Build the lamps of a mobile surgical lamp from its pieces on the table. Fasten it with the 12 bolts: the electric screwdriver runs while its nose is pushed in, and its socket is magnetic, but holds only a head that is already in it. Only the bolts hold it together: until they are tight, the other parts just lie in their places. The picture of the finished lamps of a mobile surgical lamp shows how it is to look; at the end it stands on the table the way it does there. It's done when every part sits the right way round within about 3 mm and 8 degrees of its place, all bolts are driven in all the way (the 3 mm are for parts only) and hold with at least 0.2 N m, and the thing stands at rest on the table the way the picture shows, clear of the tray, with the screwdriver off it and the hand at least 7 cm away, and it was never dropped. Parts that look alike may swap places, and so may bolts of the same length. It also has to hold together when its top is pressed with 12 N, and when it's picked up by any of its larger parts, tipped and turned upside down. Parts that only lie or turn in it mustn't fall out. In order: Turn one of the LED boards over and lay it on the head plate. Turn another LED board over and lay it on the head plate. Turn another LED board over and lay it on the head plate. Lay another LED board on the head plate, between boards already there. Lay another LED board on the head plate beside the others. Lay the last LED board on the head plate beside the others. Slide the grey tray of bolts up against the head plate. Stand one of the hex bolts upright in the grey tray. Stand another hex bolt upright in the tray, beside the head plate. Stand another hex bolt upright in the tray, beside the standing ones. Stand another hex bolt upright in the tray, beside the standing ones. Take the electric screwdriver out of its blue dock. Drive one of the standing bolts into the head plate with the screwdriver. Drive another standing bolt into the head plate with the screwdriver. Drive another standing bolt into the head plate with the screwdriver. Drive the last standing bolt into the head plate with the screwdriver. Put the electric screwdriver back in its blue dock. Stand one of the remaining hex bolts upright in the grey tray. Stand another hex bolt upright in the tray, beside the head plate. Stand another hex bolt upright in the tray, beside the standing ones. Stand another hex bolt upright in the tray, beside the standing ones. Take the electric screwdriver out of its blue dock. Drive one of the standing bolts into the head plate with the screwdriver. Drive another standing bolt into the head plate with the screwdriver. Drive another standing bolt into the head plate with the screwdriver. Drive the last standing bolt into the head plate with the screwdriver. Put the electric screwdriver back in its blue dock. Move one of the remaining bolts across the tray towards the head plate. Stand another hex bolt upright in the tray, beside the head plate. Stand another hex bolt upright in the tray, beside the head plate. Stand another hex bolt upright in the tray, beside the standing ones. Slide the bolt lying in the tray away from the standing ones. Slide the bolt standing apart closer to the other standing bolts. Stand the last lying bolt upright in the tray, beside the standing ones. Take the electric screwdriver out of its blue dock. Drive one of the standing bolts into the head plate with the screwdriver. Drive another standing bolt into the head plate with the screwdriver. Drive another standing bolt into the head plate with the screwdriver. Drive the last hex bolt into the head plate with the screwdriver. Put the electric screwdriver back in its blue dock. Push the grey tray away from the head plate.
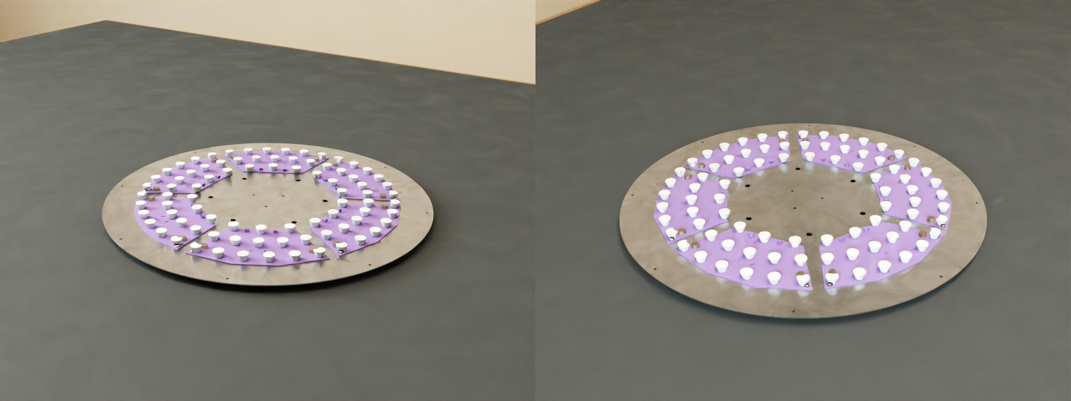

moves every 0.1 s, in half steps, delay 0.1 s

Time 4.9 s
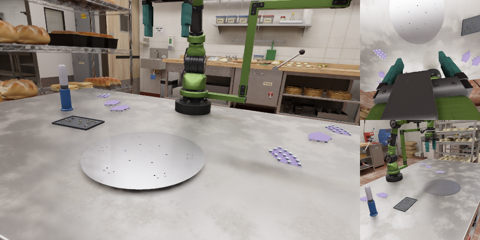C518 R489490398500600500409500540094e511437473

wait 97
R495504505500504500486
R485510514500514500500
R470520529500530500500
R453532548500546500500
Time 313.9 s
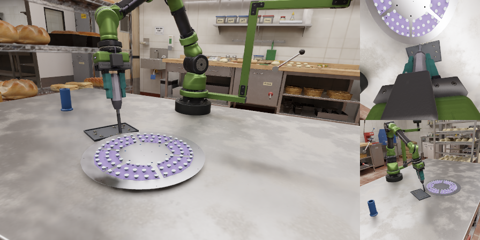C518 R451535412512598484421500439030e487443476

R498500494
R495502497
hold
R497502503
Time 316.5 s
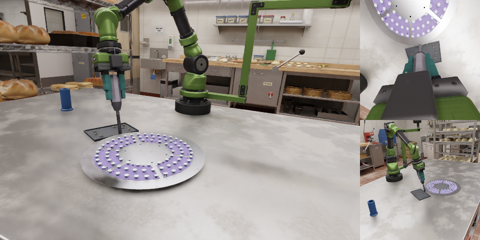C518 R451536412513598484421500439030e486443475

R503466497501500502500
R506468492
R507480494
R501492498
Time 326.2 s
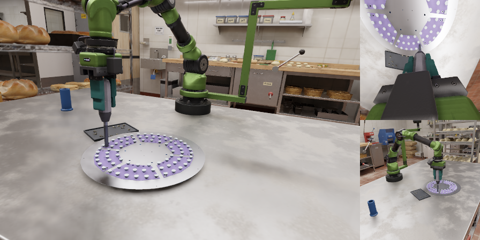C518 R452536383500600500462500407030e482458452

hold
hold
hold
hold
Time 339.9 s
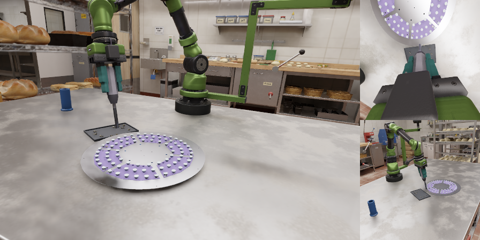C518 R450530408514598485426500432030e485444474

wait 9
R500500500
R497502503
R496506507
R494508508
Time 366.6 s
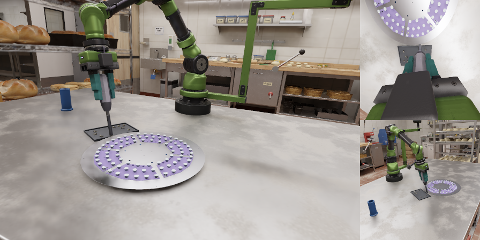C518 R445535406515598487434500425030e479448470

R496502499
R496502501
R497500503
R499500504
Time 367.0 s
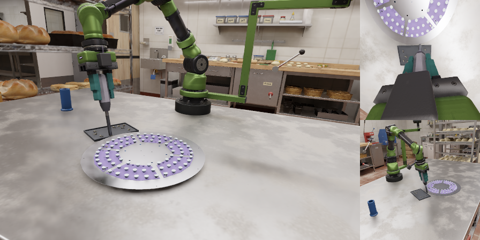C518 R444535406516598487434500424030e479449470

R501500504
R504500501
R506500500
R506500498
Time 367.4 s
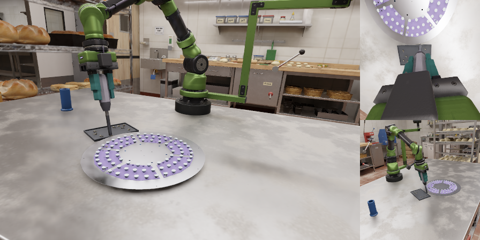C518 R444535406515598486434499425030e480448471

R503500497
R499500498
R496500499
hold
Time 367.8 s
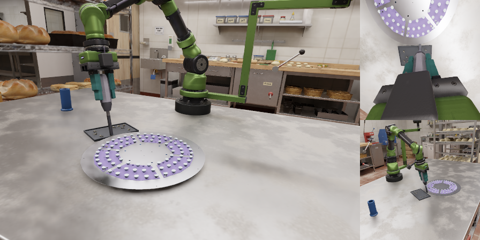C518 R445535406515598487434500425030e479448470

hold
hold
hold
R500500500
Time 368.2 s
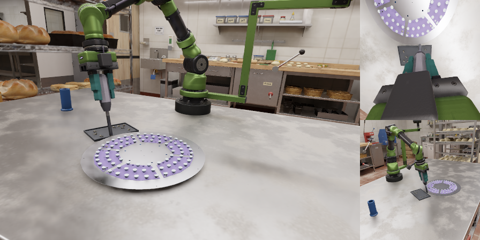C518 R445535406516598487434500425030e479449470

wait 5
R500502500
R500508500
R500512500
hold
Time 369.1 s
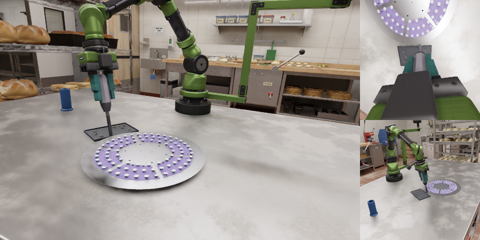C518 R445536406516598486434500425030e479449470

hold
R502506499
R500500500
R498484501
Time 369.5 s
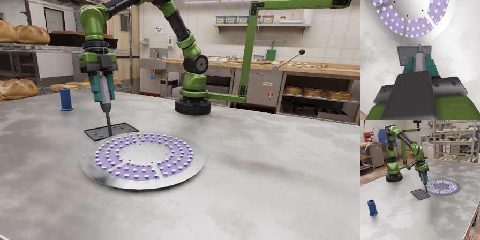C518 R445536406516598486434500425030e479449470

R496470501
R503462495
R508470492
R507482494
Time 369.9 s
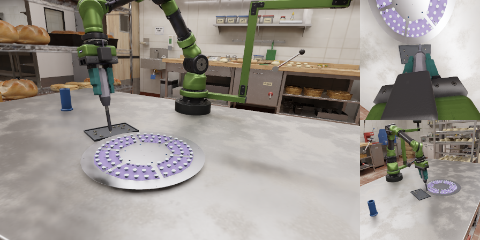C518 R445531405515598487434500425030e480448471

hold
R500498500
hold
hold
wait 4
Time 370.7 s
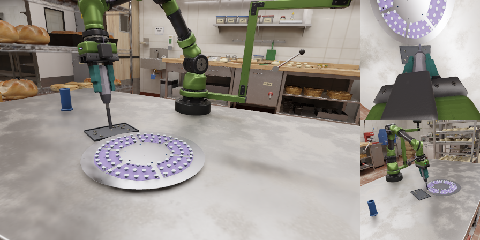C518 R445529405515598487434500425030e481447471

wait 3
R506498498500502500500
R522498496502514501500
R542498495505528503500
R566496493506542507500
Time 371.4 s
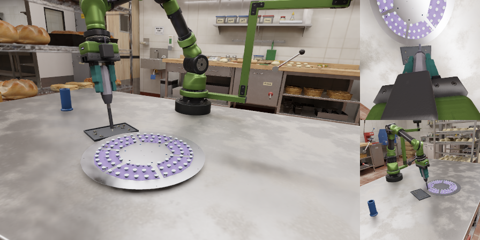C518 R447529405514598487431500428030e483446471

R585496492508554508500
R595498491512560505500
R595498491513562503500
R598496488511564503500
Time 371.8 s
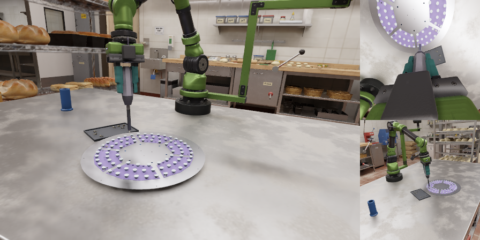C518 R464529403505599490409500458030e495441472

R596496489511564501500
R591496490512560499500
R577500492510550499500
R548510493506532500500
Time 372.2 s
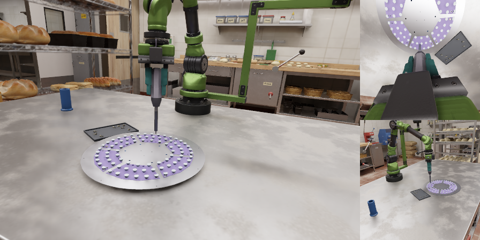C518 R485529401501600498400501503030e504439470

R522518498504516499500
R506512500
hold
hold
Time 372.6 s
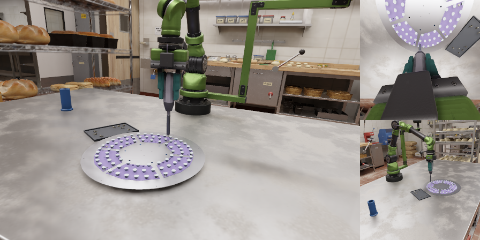C518 R492532400501600501402500519030e506440468

hold
hold
R500498500
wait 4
R500500500
R502504501
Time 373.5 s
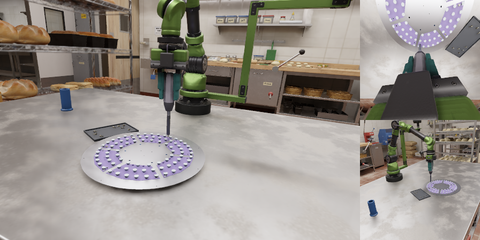C518 R492532400501600501402500519030e506440468

R502506501
R502506501
R502508499
R502508499
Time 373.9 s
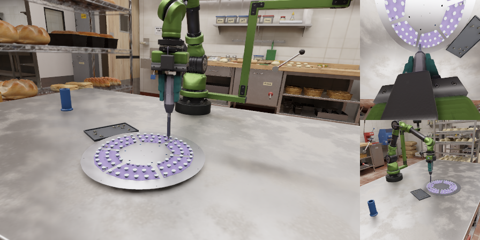C518 R492533400501600501402500519030e505440467

hold
hold
R500500500
R500502500
R501504502
R500498500
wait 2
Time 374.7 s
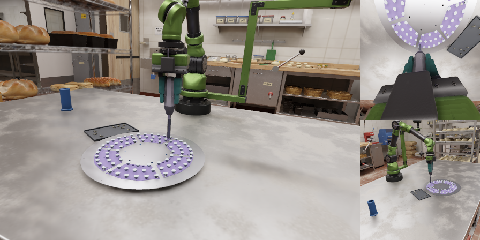C518 R493534400501600501402500519030e505440467

hold
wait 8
R498500501
hold
R498500499
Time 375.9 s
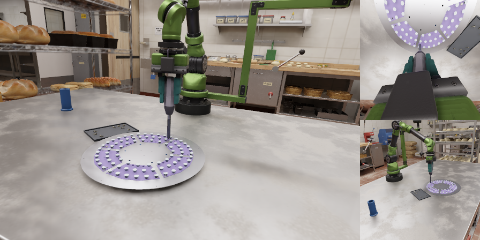C518 R492534400501600501402500519030e505440467

R501500496
R503500497
R504500499
R502500501
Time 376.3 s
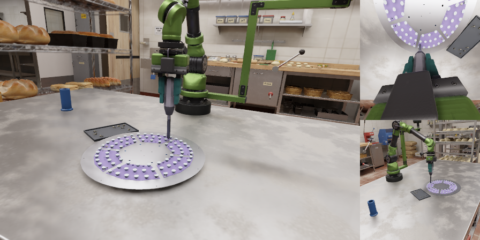C518 R492534400500600502402500519030e505440466

R503500503
R501500504
R499500502
R496500501
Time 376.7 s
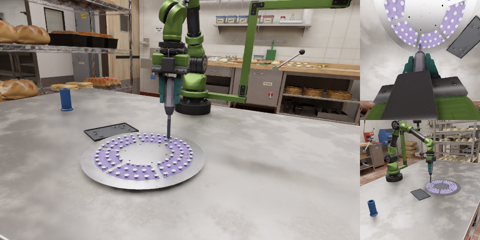C518 R492534400500600500402500519030e506440467

R498500499
hold
R502500499
hold
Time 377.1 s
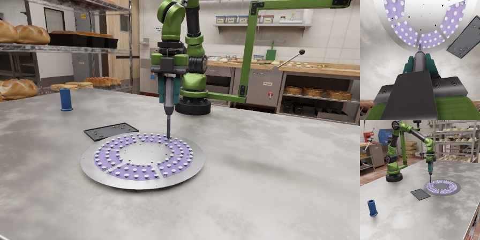C518 R492534400501600501402501519030e505440467

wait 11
R500502500
R500504500
R500508500
R500510500
hold
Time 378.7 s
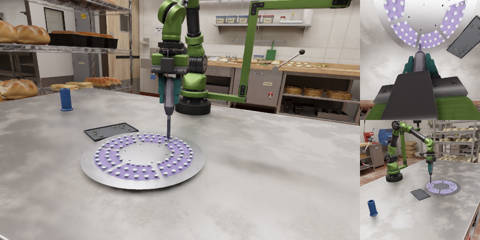C518 R492535400500600501402500519030e505440466

R501508502
hold
R500506500
hold
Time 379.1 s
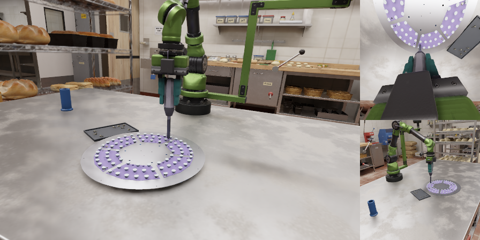C518 R492535400500600501402500519030e505440466

R500508500
hold
hold
hold
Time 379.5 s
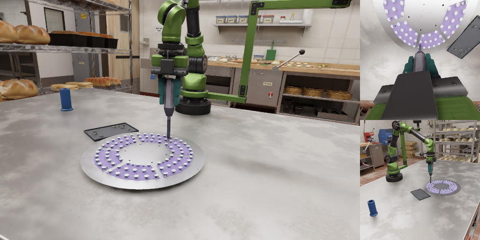C518 R492535400501600501402500519030e505440466

hold
hold
hold
R500508500
